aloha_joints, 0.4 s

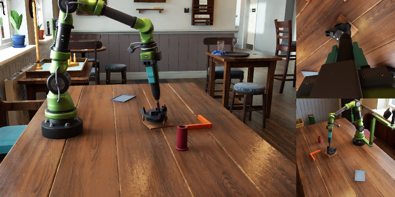R joints 0 5 2 107 -16 69 8, 390 18 218, 17 4 -98, -44 -89 -11, 36. Camera 201 -1313 489, 12 96 -26, 99 -12 0
[0.002, 0.087, 0.026, 1.865, -0.285, 1.198, 0.143, 0.39]

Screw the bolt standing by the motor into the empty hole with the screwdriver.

[-0.013, 0.165, 0.032, 1.752, -0.353, 1.322, 0.134, 0.00]
